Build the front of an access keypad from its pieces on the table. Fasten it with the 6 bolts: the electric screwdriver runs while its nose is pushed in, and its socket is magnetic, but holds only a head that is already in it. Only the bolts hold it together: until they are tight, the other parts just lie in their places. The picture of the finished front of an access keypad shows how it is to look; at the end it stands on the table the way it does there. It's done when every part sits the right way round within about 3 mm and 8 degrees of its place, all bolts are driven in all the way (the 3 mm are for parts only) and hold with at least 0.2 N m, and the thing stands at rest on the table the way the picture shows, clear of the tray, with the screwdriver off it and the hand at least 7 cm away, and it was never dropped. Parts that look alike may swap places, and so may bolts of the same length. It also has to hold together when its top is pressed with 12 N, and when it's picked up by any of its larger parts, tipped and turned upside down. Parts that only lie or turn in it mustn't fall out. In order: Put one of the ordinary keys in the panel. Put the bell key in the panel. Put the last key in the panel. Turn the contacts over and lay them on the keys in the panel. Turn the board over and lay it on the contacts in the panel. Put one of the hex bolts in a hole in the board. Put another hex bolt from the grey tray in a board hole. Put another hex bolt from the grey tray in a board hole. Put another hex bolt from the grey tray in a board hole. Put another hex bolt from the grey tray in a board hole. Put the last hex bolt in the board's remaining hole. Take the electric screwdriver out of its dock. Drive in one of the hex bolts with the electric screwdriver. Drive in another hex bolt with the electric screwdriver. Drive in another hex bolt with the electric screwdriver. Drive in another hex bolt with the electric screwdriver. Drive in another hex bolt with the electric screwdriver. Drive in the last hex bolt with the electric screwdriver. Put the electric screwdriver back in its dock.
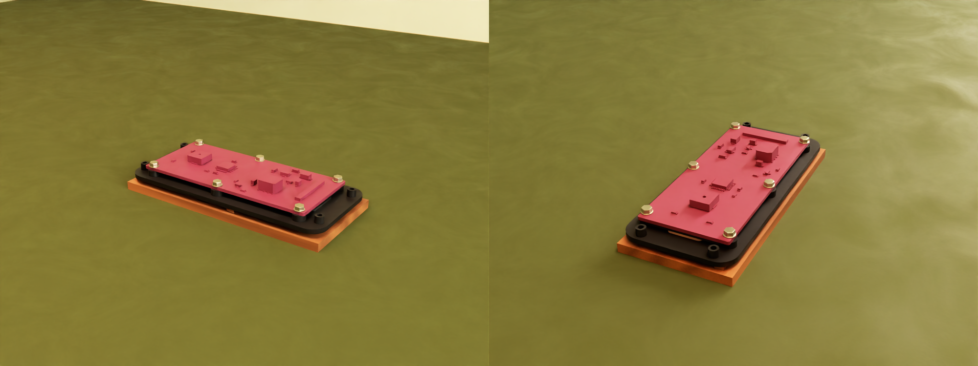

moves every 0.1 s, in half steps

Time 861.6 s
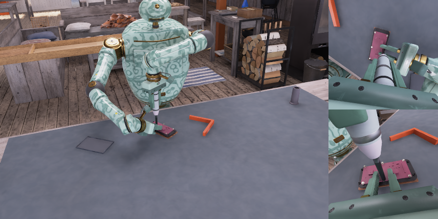C528 R483678544556550566576499435023e409634562 L482647541499600500436499423031e542584582

L527478530
L533490538
L535494539
L529494531503500500500
L515500516
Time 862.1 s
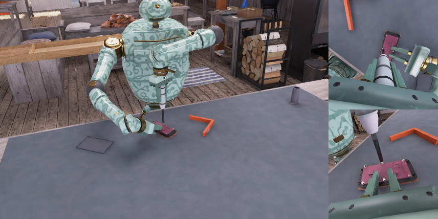C528 R483678544556550566576499435023e409634562 L490644550499600501436500423031e553580584

L504506504
L500506500
hold
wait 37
L501500499
L500504497
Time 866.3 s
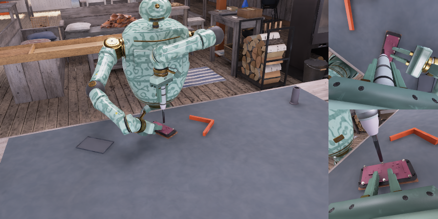C528 R483678544556550566576499435023e409634562 L490645550499600501436500423031e554580584

L500508497
L499510499
L500510500
L501512501
L500514500
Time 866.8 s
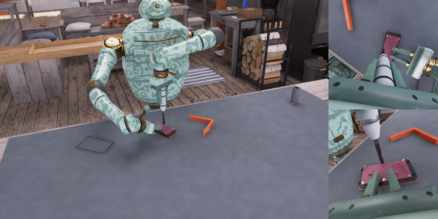C528 R483678544556550566576499435023e409634562 L490647550499600500436500423031e554581584

L500510500
L500508500
hold
L501510499
hold
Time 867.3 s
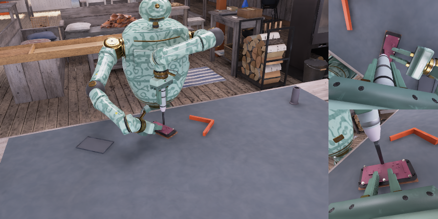C528 R483678544556550566576499435023e409634562 L490648550499600500436500423031e554582583

L500510500
hold
hold
L501510499
hold
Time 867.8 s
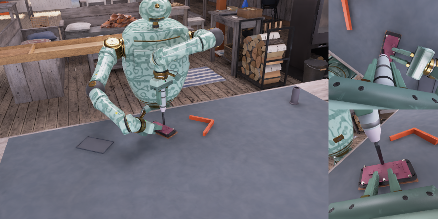C528 R483678544556550566576499435023e409634562 L489648550499600501436500423031e553582583

hold
L500510500
hold
hold
L500510500
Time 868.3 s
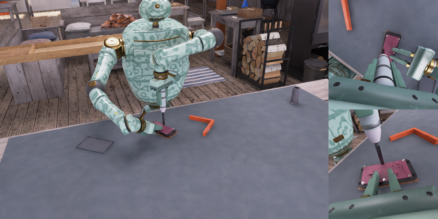C528 R483678544556550566576499435023e409634562 L489649550499600501436500423031e553582583

hold
hold
L501510499
hold
hold
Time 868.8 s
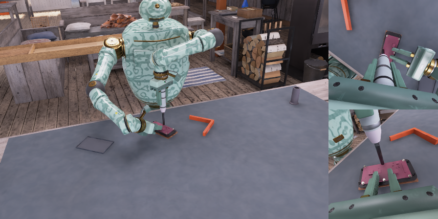C528 R483678544556550566576499435023e409634562 L489649550499600501436500423031e553583583

L500512500
hold
L500510500
hold
hold
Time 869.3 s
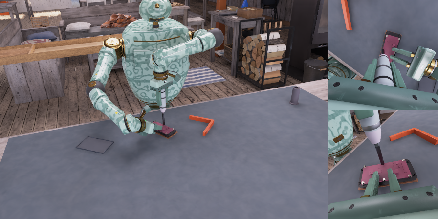C528 R483678544556550566576499435023e409634562 L489649550499600501436500423031e553583583

hold
L503510500
hold
L500512500
hold
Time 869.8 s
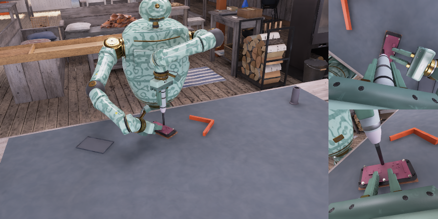C528 R483678544556550566576499435023e409634562 L489649550499600501436500423031e553583583

hold
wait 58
L501510499
L503504500
L501494501
L496484504
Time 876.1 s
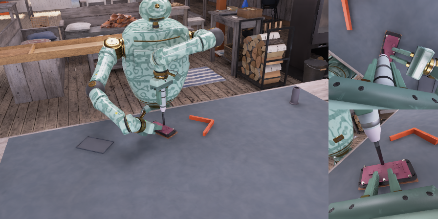C528 R483678544556550566576499435023e409634562 L489648550499600500436500423031e554582583

L489478512
L474474525
L462484533
L458494535
L462496533
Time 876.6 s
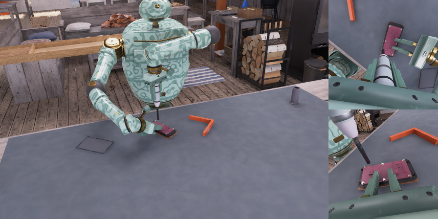C528 R483678544556550566576499435023e409634562 L481644557499600501436500423031e549579584

L474502523
L489508509499500501500
hold
hold
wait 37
L500500500
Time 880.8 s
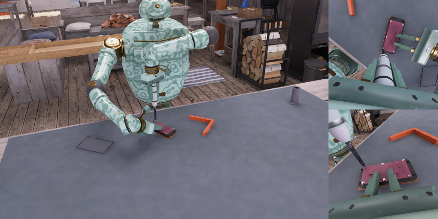C528 R483678544556550566576499435023e409634562 L479645559499600500436499423031e547580583

L500504500
L501508499
L501510499
L500510500
L500510500
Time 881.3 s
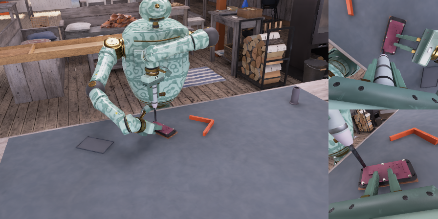C528 R483678544556550566576499435023e409634562 L479647559499600500436499423031e548581583

L500512500
L500512500
hold
hold
L500508500
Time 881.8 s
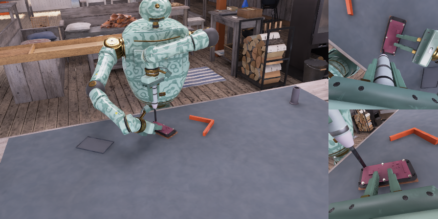C528 R483678544556550566576499435023e409634562 L479648559499600500436499423031e547581583

L500510500
hold
hold
L500510500
hold
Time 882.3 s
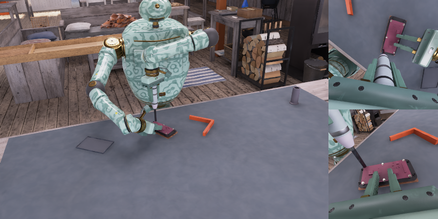C528 R483678544556550566576499435023e409634562 L479648559499600500436499423031e547582583

hold
hold
L500510500
hold
L500510500
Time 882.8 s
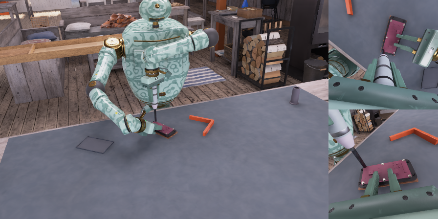C528 R483678544556550566576499435023e409634562 L479649559499600500436499423031e547582583

hold
L500510500
L500512500
hold
L500510500
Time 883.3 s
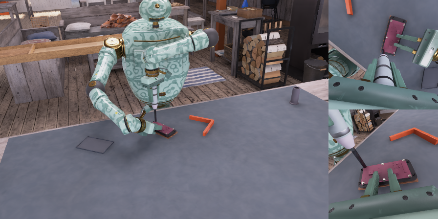C528 R483678544556550566576499435023e409634562 L479649559499600500436499423031e547582583

hold
L500510500
hold
L500510500
hold
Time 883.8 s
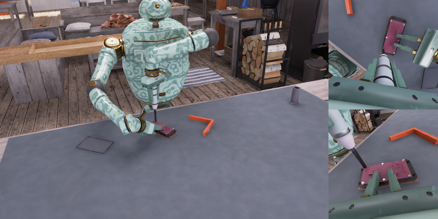C528 R483678544556550566576499435023e409634562 L479649559499600500436499423031e547582583

L500510500
hold
L500512500
hold
L500510500
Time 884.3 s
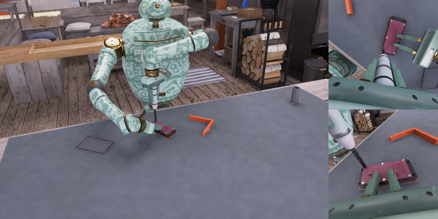C528 R483678544556550566576499435023e409634562 L479649559499600500436499423031e547582583

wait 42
L500508500
L500502500
L501492501
L506478505
L512466513
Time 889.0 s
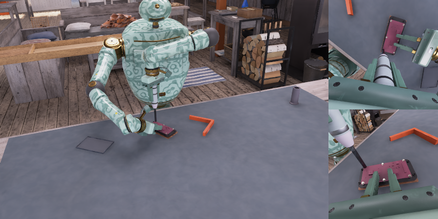C528 R483678544556550566576499435023e409634562 L479647560499600499436499423031e548581583

L521458527
L524466533
R499514499 L521476524
L515486513
R497516500
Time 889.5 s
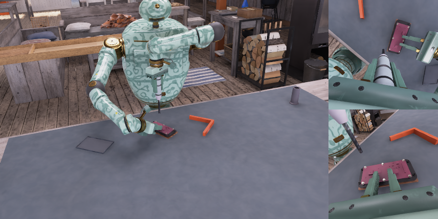C528 R483678544556550566576499435023e409634562 L485640566499600500436499423031e555576586

L501498501
hold
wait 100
R499514499 L503498500
R499502499 L513498501500494500500
R496486499497500503510 L529496504500488500500
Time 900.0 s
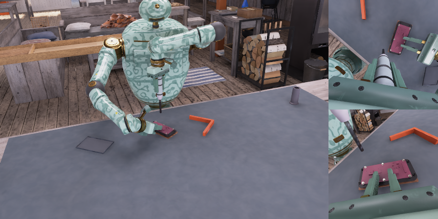C528 R483678544556550566576500435026e409633562 L487640566499600500438499421031e556576586

R493462496 L554492508500476500500
R491440492499500501530 L579488517501466499500
R483426482 L598486523501460499500
R476418470500500500528 L605486524501456499500
R473418470500500500500 L605486521501454499500
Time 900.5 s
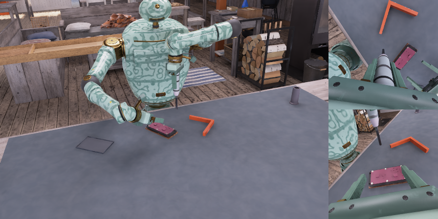C528 R479661539556551565576500435090e405625560 L510637571499600500468500405031e576575593

R475426474500500500510 L603488520501454499500
R481446483 L603488520501456499500
R488466489 L607488521501456499500
R496484496 L612488522501454499500
L610488524501454499500
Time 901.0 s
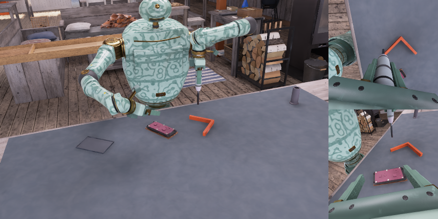C528 R475651535556551565576500435100e404618559 L538634576499600500508500400031e599576612

L609488522501454499500
L606486522501456499500
L603486523501456499500
L600486523500454497500
L602488521500454497500
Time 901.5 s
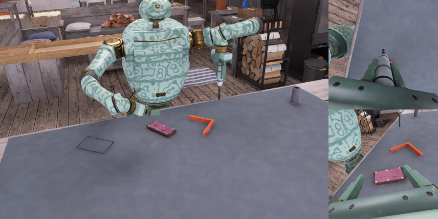C528 R475651535556551565576500435100e404618558 L566631582499600499548500412031e613582635

L603488520501456499500
L606490520501454499500
L607490521501454499500
L606488520501456499500
L606486520501454499500
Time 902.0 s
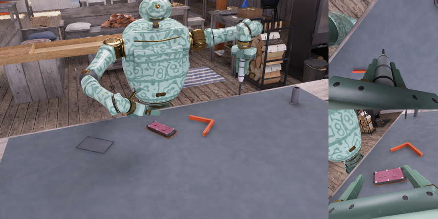C528 R475651535556551565576500435100e404618559 L594628588499600500579501439031e618590653

L607486521500454497500
L606486522500456497500
L605486521501456499500
L606486520501454499500
L606486520501454499500
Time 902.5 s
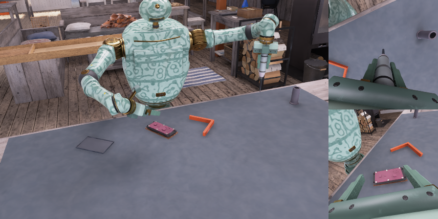C528 R475651535556551565576500435100e404618559 L622625594499600499597500476031e619596662

L603486520500454497500
L602486524500454497500
L602486527500456500500
L606484525500454500500
L606484522500454497500
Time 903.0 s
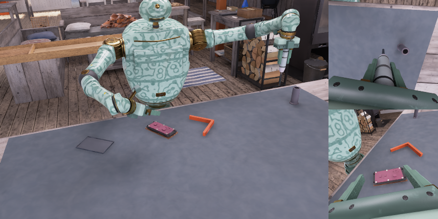C528 R476651535556551565576500435100e404618559 L649622601499600499599501517031e619595662

L606484520500454497500
L602488518500456497500e495462458
L587498516500462497500
L569512516501470496500
L539544511
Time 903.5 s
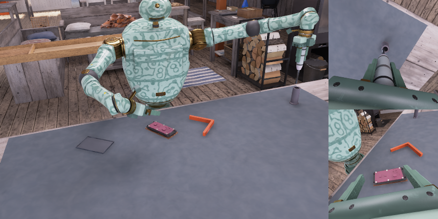C528 R476651535556551565576500435100e405618559 L671624606500600499587500549031e618589652

L511566502500494497500
L501574501
L500570503
L500558503
L500544503
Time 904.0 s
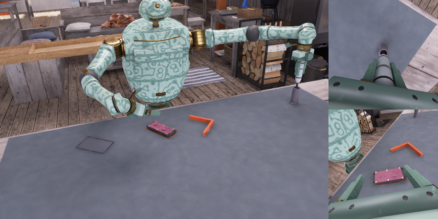C528 R476651535556551565576500435100e405618559 L672642606501600499587499550031e619596656

L500532500
L500524500
L499512501
L499502501
hold
hold
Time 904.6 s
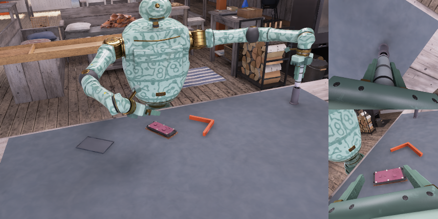C528 R476651535556551565576500435100e405618559 L672647606501600499587499549031e619598656

hold
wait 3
L499500501
L500502500
L500506500
L500506500
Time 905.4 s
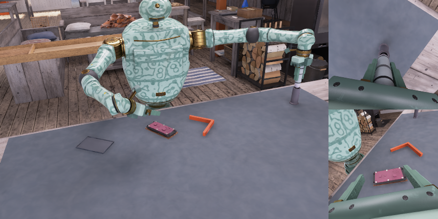C528 R476651535556551565576500435100e405618559 L673648606501600499587499550031e619598656

L501506501
L501506501
L500508500
L500508500
L499506501
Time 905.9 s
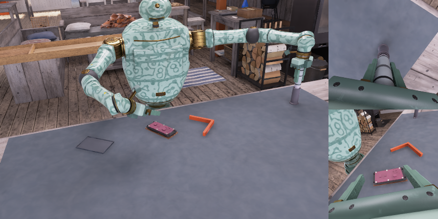C528 R475651535556551565576500435100e405618559 L673651606501600499587499550031e619599656

L500506500
L500504500
L500498500
hold
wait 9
L500498497500500500525
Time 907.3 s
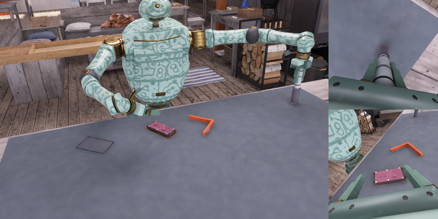C528 R475651535556551565576500435100e405618559 L673651606501600500587499549031e619599656

hold
hold
hold
L499492501
L499480501
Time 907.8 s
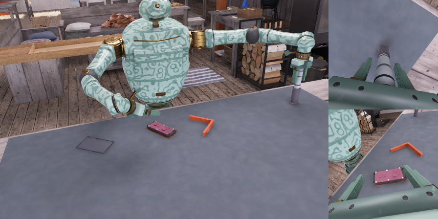C528 R475651535556551565576500435100e405618559 L673651606501600500587499549056e619599655

L499464501
L499448501
L499436501
L499432499
L499432499
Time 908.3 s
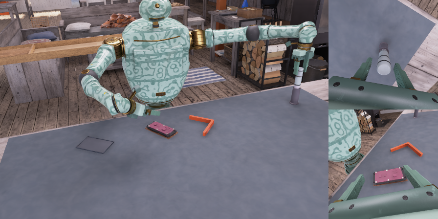C528 R475651535556551565576500435100e405618559 L673637606501600499587499549056e619595654

L500432500
L500440500
L500456500
L501474501
hold
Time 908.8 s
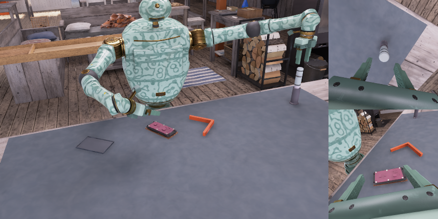C528 R475651535556551565576500435100e405618559 L673624606501600499587499549056e618589650

hold
hold
hold
hold
hold
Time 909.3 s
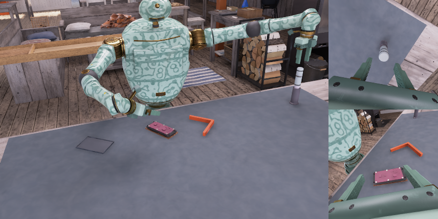C528 R475651535556551565576500435100e405618559 L673624606501600500587499549056e618589649

hold
hold
hold
hold
hold
